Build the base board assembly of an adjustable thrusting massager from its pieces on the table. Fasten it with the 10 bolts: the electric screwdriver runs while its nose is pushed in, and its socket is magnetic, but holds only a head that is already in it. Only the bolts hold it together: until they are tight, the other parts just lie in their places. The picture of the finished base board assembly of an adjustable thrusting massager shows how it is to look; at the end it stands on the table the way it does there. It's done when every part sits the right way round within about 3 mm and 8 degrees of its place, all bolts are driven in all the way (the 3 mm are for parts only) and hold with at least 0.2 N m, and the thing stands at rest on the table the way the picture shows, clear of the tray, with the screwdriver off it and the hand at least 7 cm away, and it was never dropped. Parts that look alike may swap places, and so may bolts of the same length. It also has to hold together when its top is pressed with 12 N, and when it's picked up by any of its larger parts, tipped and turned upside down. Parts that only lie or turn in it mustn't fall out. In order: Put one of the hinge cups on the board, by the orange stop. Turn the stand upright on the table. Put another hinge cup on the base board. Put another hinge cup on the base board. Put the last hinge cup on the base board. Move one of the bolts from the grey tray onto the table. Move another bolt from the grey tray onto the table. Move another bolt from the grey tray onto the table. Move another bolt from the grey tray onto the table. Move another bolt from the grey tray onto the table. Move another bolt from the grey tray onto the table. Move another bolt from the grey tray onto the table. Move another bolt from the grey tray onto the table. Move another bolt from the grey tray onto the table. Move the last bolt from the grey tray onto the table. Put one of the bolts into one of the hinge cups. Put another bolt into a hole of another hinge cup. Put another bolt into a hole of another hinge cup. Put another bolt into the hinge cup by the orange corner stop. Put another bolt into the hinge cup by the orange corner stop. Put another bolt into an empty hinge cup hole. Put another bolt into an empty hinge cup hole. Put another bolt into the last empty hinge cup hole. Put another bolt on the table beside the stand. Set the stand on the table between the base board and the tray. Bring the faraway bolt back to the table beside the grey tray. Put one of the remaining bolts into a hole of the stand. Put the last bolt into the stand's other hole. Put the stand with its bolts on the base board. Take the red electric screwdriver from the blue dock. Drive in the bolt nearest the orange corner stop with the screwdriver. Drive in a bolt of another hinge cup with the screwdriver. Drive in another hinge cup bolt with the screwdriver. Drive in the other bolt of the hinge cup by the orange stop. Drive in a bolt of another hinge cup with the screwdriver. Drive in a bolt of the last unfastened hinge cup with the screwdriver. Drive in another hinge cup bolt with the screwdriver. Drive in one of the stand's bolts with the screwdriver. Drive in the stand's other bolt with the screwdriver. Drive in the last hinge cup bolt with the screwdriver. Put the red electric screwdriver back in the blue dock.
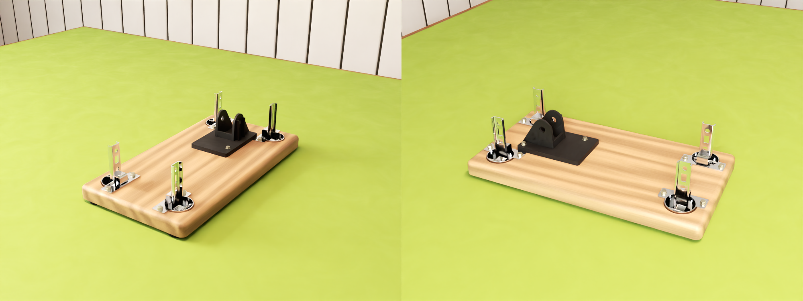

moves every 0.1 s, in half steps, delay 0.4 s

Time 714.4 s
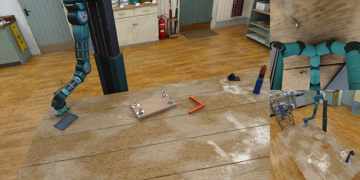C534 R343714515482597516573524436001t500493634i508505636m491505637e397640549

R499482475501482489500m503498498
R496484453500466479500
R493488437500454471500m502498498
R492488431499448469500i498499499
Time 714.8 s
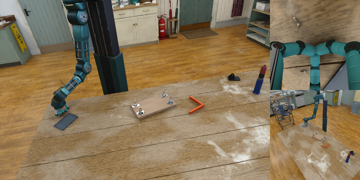C534 R342713515482597516574523437001t500493635i508504636m492505637e397640549

R494488431495446470500
R496488430491446469500
R494488431488446468500t500501499
R491486428486446469500m502499499
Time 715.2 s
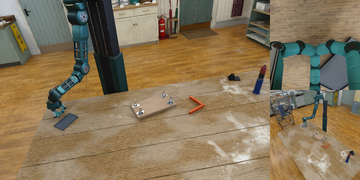C534 R342710505496599513591509460001t500493636i508504636m492505637e395639546

R491490436486452475500
R495496456488466483500
R499502475493480490500
R502506491496492495500
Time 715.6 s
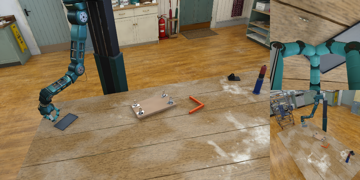C534 R341707489515599509599485500001t500493636i508505636m492505637e388636538

R502506499
Ri499498499m501499499
Ri499498499m501499499
Ri499498499m501499499
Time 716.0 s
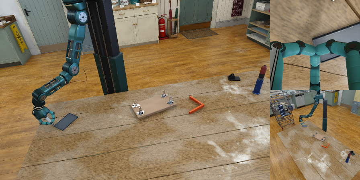C534 R341707480525597507594474524001t500493635i508505636m492505637e382632532

Ri499498499m501499499
Ri499498499m501498499
Ri499498499m501498499
Ri499498499m501498499
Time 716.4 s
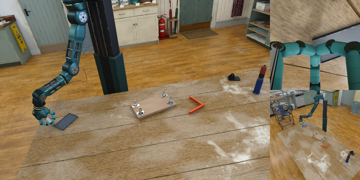C534 R341707480525597506594474524001t500493635i508505636m492505637e382631532

Ri499498499m501499499
Ri499498499m501499499
Ri499498499m501499499
Ri499498499m501499499
Ri499498499m501499499
Ri499498499m501499499
Ri499498499m501499499
Ri499498499m501499499
Ri499498499m501499499
Ri499498499m501499499
Ri499498499m501499499
Ri499498499m501499499
Ri499498499m501499499
Ri499498499m501499499
Ri499498499m501499499
Ri499498499m501499499
Ri499498499m501499499
Ri499498499m501499499
Ri499498499m501499499
Ri499498499m501499499
Ri499498499m501499499
Ri499498499m501499499
R502502501i496498497m504498497
R509508503
R514512506t500502499i495497497m505497497
R514512506
R512510505
R512512505
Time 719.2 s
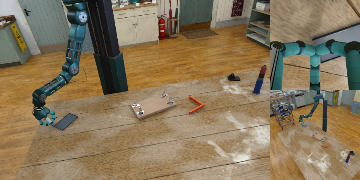C534 R341707480525597506594474524001t500493635i508505636m492505637e382632532

R509512503
R505510503
hold
R500504500
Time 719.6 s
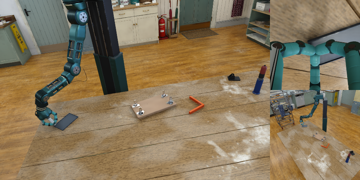C534 R344710482525597506594474524000t500492636i507504637m492505637e384633534

R498504499
hold
R496500499
R496498499
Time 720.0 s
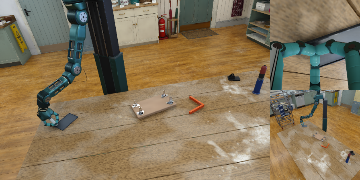C534 R345712482525597506594474524000t500493635i508504637m492505637e384633534

R496498499
R496496499
R496496499m505497496
R495496497499500502500
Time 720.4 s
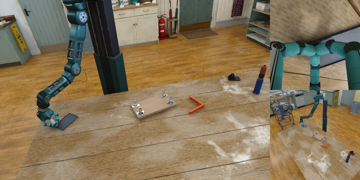C534 R345712482525597506594474524000t500493635i508504637m492505637e384633534

R495496497498500507500
R496498499498500513500
R496498499495500518500
R498498499494500521500
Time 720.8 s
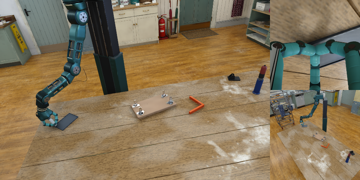C534 R344711482525597506594474524000t500493636i508504637m492505637e383633534

R498500501494500523500
R498502501494500523500
R500502500495500525500
R502502499494500527500
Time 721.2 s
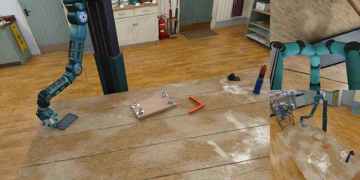C534 R342711481516599504596483524000t500492636i507504637m492504637e386635536

R502502501492500530500
R502502501491500532500
R500504500491500532500
R500504500493500531500
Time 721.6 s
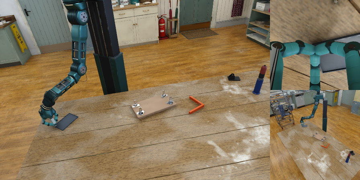C534 R342711481499600500597501525000t500492637i507504636m492504636e392638541

R500504500495500525500m504498497
hold
R498504501501500496500
R498504501505500482500
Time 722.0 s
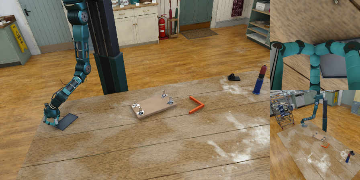C534 R341711481476597493594525524000t500491637i507504636m493504636e398640547

R498504501508500472500
R498502501509500468500
R498502501508500470500
R498504501508500472500
